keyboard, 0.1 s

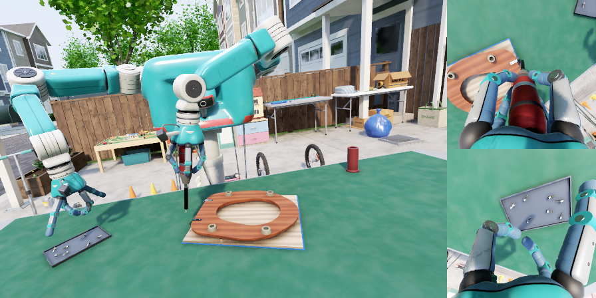R -447 304 605, 11 99 3, -97 10 24, 7, tips 0 -10 111, 96 0 109, 0 10 111, -95 0 110. L -123 201 602, -18 98 2, -97 -18 -18, 28, tips 0 24 122, 18 0 122, 0 -18 123, -24 0 122. Base. Camera 382, -3 25 97, 99 12 0

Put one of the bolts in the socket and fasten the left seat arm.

R> a3 f8 q2 j1 L> f4 k1 e7 l2 x15
